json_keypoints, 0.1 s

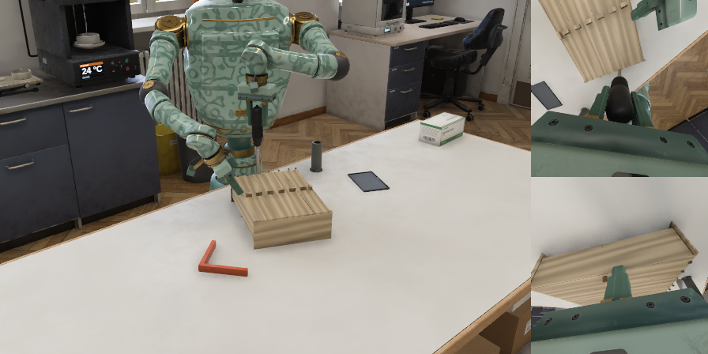R 568 -75 101, -4 51 -86, -100 -9 0, 0. L 436 6 271, 0 0 -100, -47 -88 0, 35. Base. Camera 2092 -255 834, -90 16 -41, 17 99 0
{"right": {"points": [573.1, -135.5, 203.9, 578.0, -73.9, 100.6, 558.1, -75.7, 100.5]}, "left": {"points": [436.3, 5.5, 390.8, 423.4, -18.7, 270.7, 449.3, 30.3, 270.9]}, "base": [0.0, 0.0, 0.000]}

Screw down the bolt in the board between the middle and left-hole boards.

{"right": {"points": [572.6, -134.4, 200.0, 577.5, -73.2, 96.4, 557.1, -75.1, 96.3]}, "left": {"points": [437.8, 5.9, 392.3, 433.4, -2.8, 272.3, 442.5, 15.3, 272.3]}}
